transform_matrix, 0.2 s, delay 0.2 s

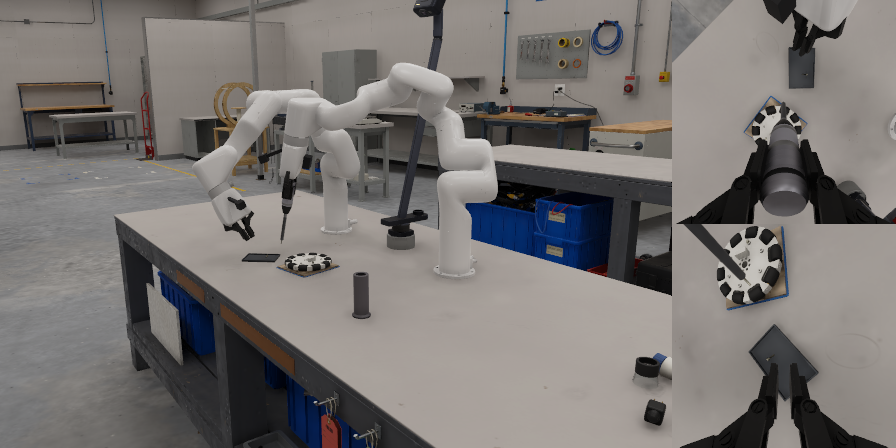R 514 -178 858, -35 42 -84, 93 8 -35, 12. L 434 -17 1017, 6 -24 -97, -68 -72 13, 34. Camera 1298 1583 1344, -53 -82 -24, -84 55 -2
right matrix: 0.085 0.932 -0.351 0.514 0.905 0.075 0.418 -0.178 0.416 -0.354 -0.838 0.858; gripper: 0.012
left matrix: 0.733 -0.677 0.060 0.434 -0.649 -0.723 -0.237 -0.017 0.204 0.135 -0.970 1.017; gripper: 0.034

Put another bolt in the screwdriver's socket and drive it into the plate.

right matrix: 0.353 0.885 -0.303 0.518 0.889 -0.217 0.402 -0.181 0.291 -0.411 -0.864 0.870
left matrix: 0.742 -0.670 -0.024 0.429 -0.670 -0.742 -0.023 -0.010 -0.002 0.033 -0.999 0.997; gripper: 0.000
